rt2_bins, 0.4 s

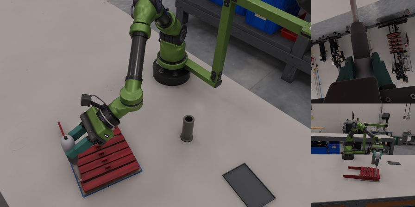R 599 211 218, 86 -21 -46, 24 97 0, 35. Camera 744 731 910, -45 -51 -73, -75 67 0

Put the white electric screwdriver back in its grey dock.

0 127 129 129 127 127 127 252
